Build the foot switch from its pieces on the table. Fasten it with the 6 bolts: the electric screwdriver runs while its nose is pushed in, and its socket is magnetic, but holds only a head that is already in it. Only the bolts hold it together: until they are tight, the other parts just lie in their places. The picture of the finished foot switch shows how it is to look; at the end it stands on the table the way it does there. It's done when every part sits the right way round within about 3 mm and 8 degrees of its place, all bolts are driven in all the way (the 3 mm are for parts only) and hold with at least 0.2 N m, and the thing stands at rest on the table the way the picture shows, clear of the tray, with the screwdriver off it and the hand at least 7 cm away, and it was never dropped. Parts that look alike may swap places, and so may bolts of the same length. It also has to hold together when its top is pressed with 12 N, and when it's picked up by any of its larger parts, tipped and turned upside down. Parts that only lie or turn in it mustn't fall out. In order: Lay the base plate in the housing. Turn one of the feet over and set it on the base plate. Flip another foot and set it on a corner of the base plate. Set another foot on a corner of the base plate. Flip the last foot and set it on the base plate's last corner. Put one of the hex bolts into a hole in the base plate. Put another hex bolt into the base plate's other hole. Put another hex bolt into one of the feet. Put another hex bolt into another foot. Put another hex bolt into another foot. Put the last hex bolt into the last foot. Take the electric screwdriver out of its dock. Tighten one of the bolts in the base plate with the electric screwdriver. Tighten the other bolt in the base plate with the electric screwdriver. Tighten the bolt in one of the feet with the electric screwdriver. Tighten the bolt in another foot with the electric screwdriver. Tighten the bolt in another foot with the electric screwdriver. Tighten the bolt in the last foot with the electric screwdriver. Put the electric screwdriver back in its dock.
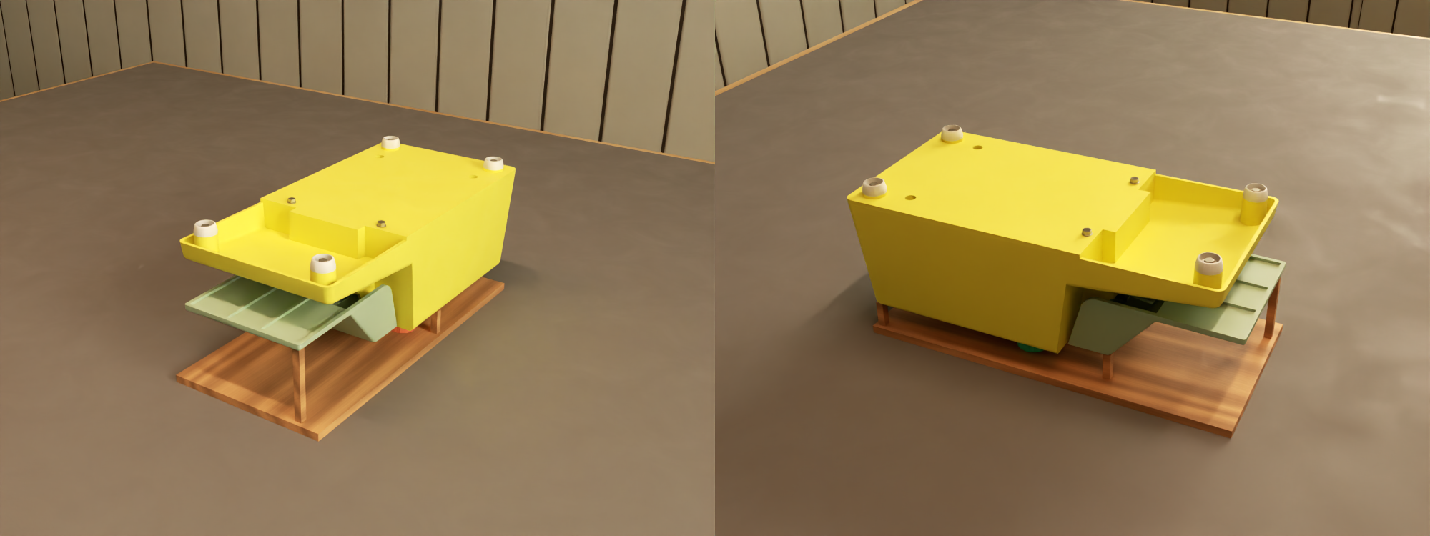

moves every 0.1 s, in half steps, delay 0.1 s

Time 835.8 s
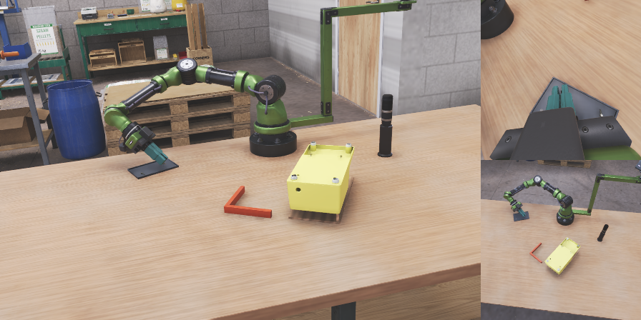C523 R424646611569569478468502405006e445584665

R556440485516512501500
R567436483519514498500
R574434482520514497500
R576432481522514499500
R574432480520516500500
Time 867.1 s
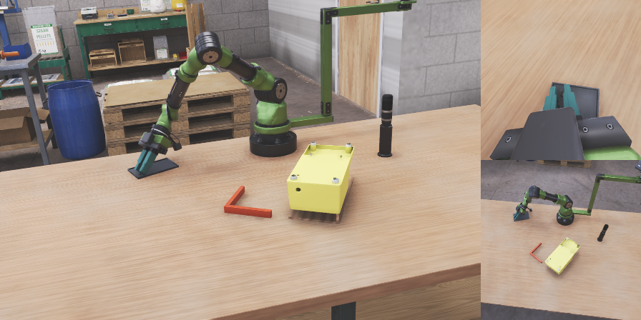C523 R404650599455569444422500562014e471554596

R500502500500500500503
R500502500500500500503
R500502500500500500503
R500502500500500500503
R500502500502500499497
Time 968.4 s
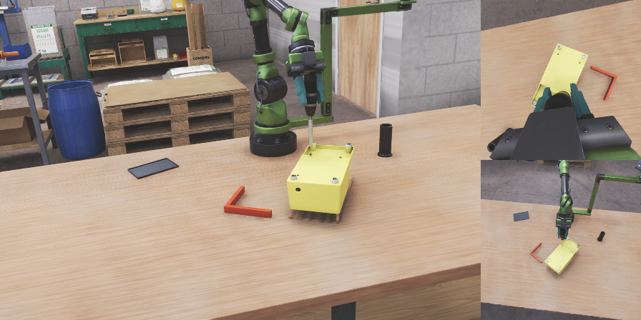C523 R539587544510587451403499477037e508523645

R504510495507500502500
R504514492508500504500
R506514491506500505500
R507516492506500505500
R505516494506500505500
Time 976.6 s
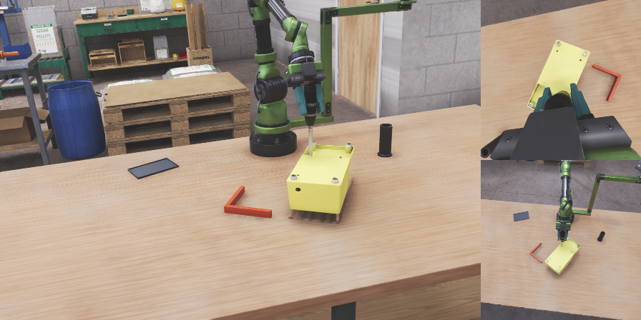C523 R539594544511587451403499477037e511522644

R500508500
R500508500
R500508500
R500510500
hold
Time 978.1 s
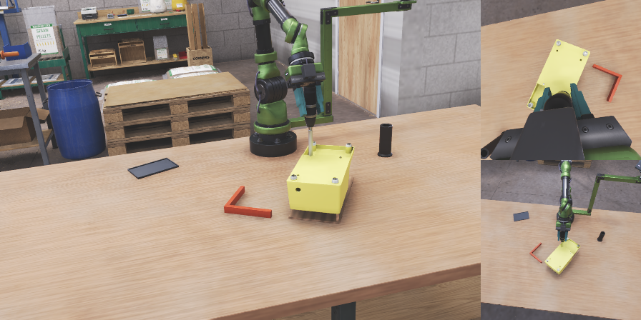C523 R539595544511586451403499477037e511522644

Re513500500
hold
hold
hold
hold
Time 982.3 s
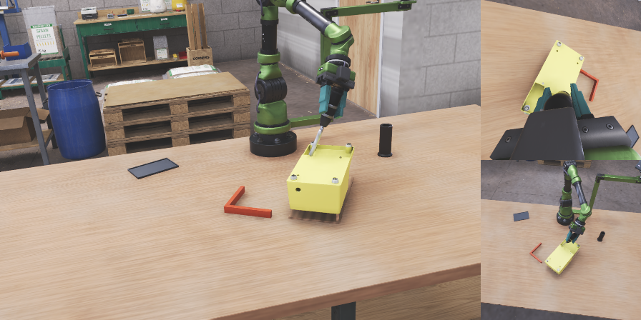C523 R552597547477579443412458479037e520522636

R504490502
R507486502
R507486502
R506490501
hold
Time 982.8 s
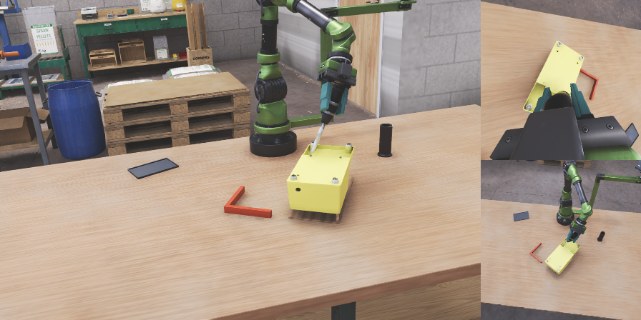C523 R553595548476579444411459479037e520522637

hold
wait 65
R499496498
R497492492500504497500
R495486476500512493500
R491482457498522487500
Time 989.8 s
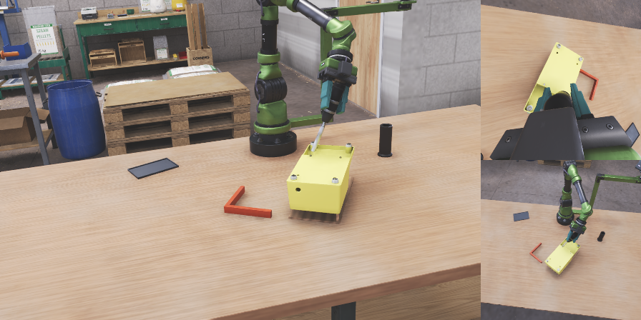C523 R553593546476579444410460481037e520522636

R488476437497532482500
R485470419498542477500
R483472410497548475500
R481478404494550475500
R481486404492550476500
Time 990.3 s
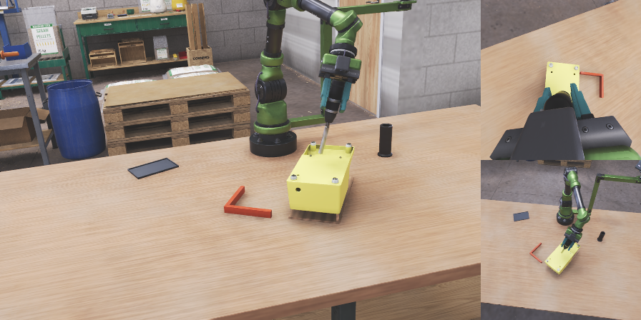C523 R549587526473583452404478516037e526524623

R483490403493550478500
R484494412494546479500
R487496425495540484500
R492498446494528489500
R496500468495518494500
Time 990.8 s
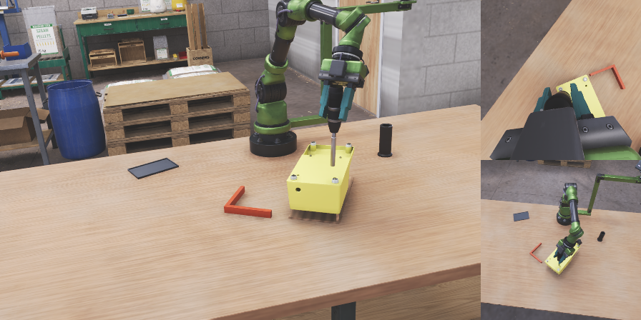C523 R544586503470587460417497556037e533534600

R498500484
R499498496499502498500
R500498500
hold
hold
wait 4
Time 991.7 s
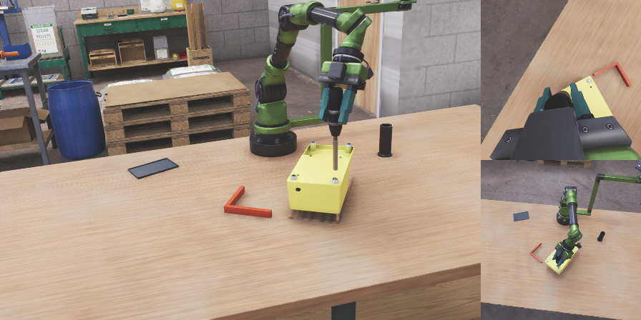C523 R544586500470587461421500561037e534537596

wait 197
R500500500
R500504497503500500500
R499508496504500499500
R498512494506500498500
R498514491506500498500
R498516491506500498500
R498514494506500498500
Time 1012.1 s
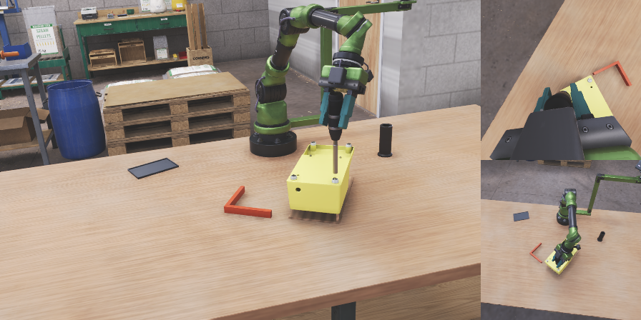C523 R544589499470589464421498561037e534540593

R499510498
R500504500
hold
R500500500
hold
hold
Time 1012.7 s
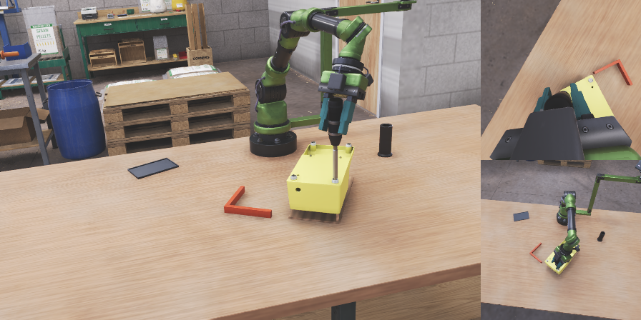C523 R543591498471590467421497561037e534541591

R500498500
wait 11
R500500500
R500502500
R500504500
R500504500
hold
R500504500
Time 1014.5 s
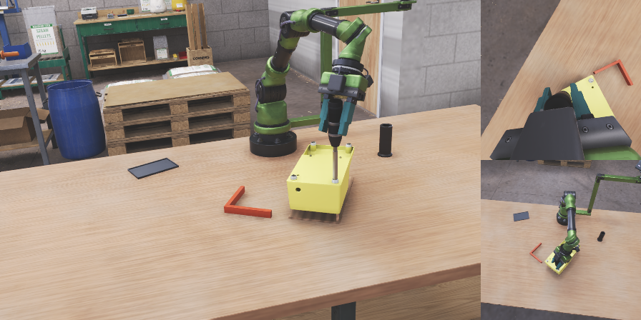C523 R543592498471590467421497561037e534541591

hold
hold
R500502500
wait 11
R501506502
R501510502
R500510500
R500508500
R500502500
R500498500
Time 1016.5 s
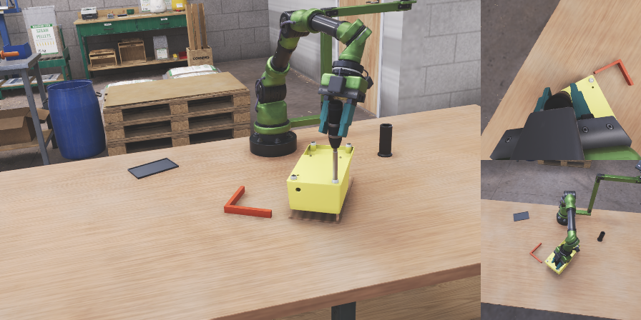C523 R543593498471590467421497561037e534541591

hold
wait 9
R501500502
R502500506497500502500
R503500510492500503500
R503500510491500502500
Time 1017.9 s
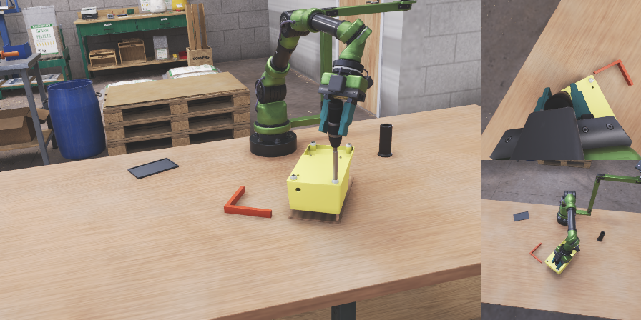C523 R544592498471589465421497561037e535541592

R502500509494500502500
hold
hold
hold
R500502500500500500500
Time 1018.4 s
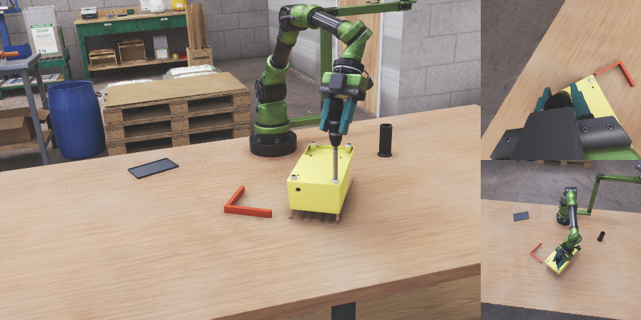C523 R544592500469587461421500561037e534538596

hold
hold
Re511500504
hold
hold
hold
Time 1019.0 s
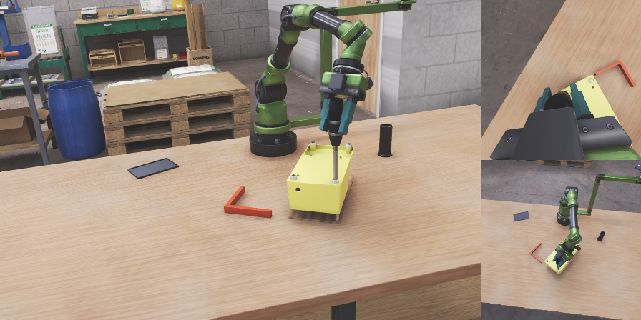C523 R544592500469587461421500561037e536538596

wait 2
R500504500
R500506500
R500508500
R500508500
R500508500
R500508500
R500508500
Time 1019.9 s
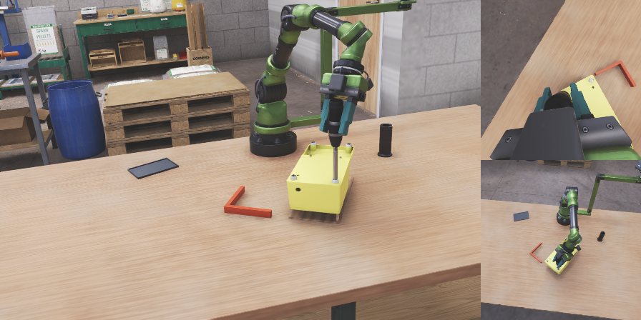C523 R544593500469587460421500561037e536538596

R500510500
hold
hold
R500508500
R500510500
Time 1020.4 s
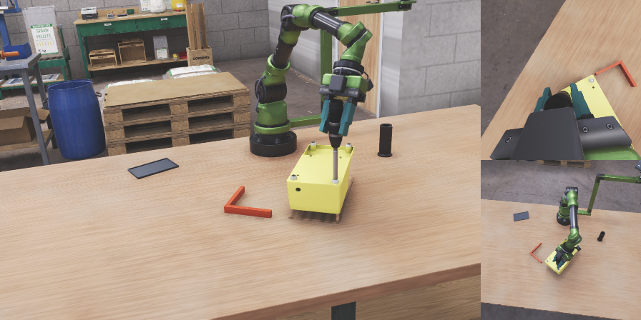C523 R544593500469587460421500561037e536538596

hold
R500510500
hold
hold
hold
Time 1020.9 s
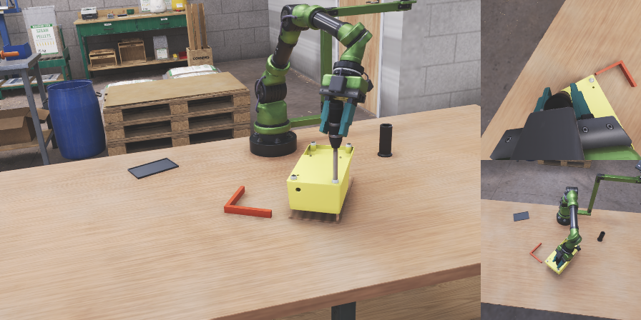C523 R544593500469587460421500561037e536538596

hold
hold
hold
hold
Re514502502
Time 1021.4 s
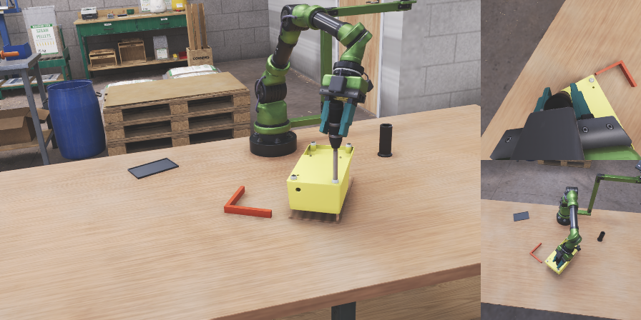C523 R544594500469587460421500561037e536538596

hold
R500508500
hold
hold
hold
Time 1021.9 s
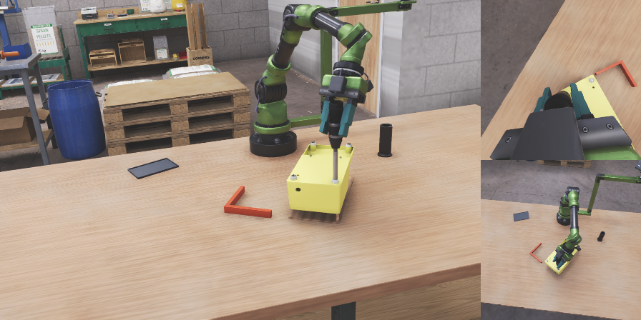C523 R544594500469587460421500561037e537538597

hold
hold
R500508500
R500510500
hold
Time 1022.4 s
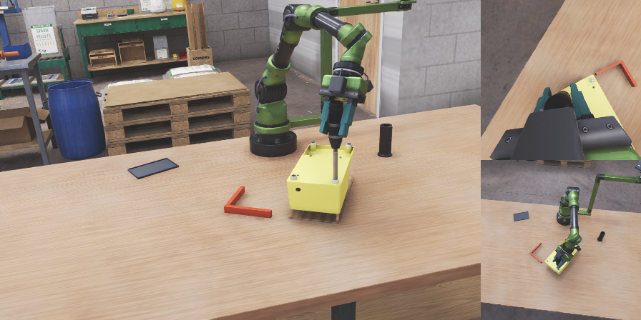C523 R544594500469587460421500561037e537538597

hold
hold
R500510500
hold
hold
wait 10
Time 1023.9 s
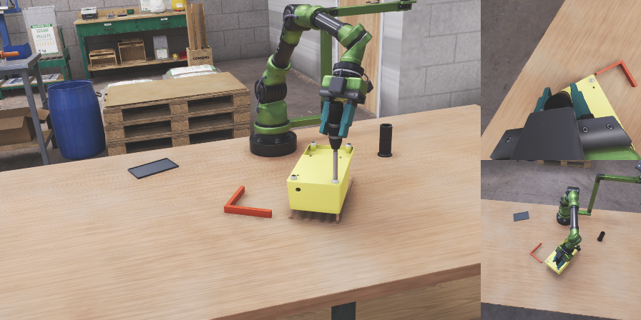C523 R544594500469587460420500561037e537538597

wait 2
R500506500
R500502500
R500500500
R502500503498500501500
R508502511489500508500
R516502521484502515500
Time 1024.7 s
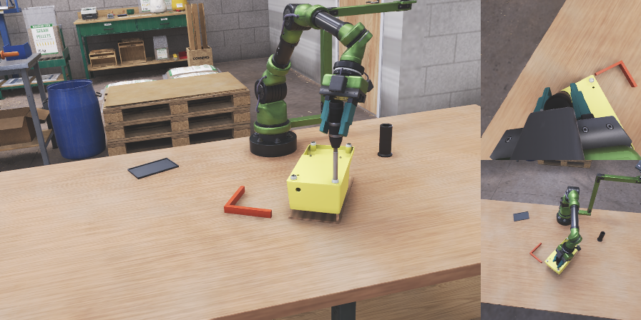C523 R544593501468585459421500561037e538537597

R519502523480502517500
R518504524479500516500
R518506524479500516500
R521508524480500517500
R521510524480500517500
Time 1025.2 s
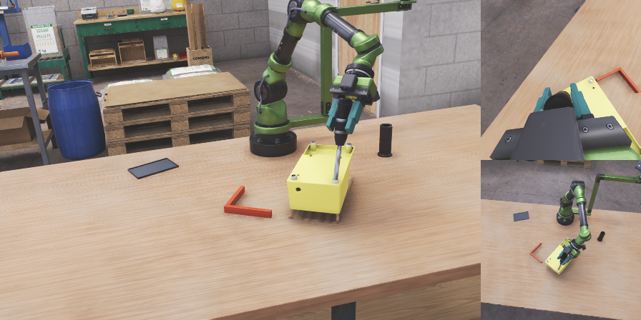C523 R549593507456569443421500561037e542533607

R519510523484500515500e529502523
R511506514492500506500
R506502508
R505498506
R506496508
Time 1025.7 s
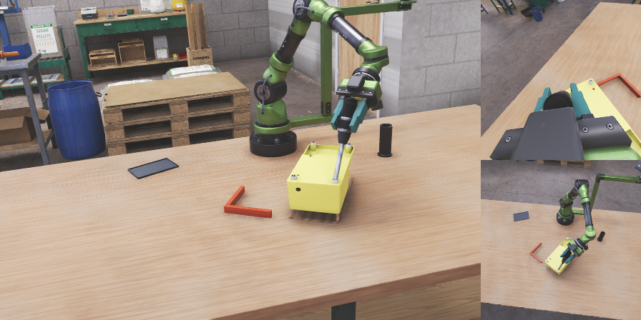C523 R552594510451558435420500561037e547533612

R506490508
R506490508
R506492505
hold
hold
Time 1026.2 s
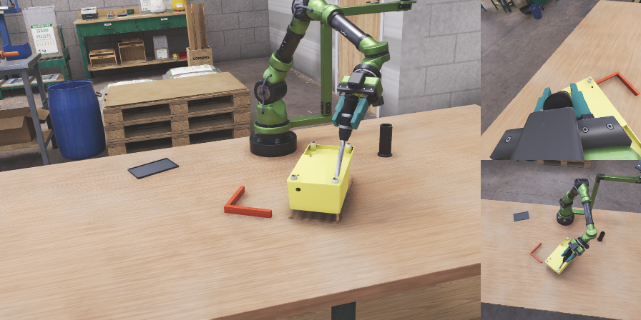C523 R553592512451560436420500561037e546532613

hold
hold
hold
hold
hold
